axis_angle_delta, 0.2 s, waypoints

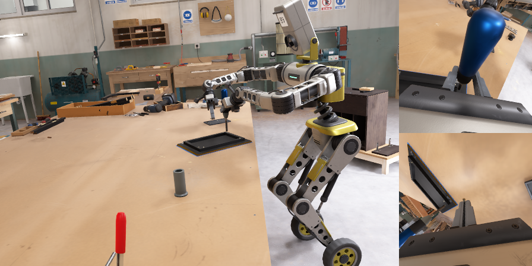R 460 -320 73, 6 61 -79, -22 -77 -60, 2. L 436 -129 148, 20 -83 -52, -97 -23 0, 34. Base. Camera 937 1622 521, -19 -95 -26, -97 22 -8

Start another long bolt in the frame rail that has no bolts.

right position: 2.0 7.0 0.7; rotation: 0.40 -0.68 0.62 34.7; gripper: 0.4
left position: 0.0 0.0 -0.5; rotation: 0.97 0.15 0.21 0.1; gripper: 2.4
base: 0.0 0.0 0.0
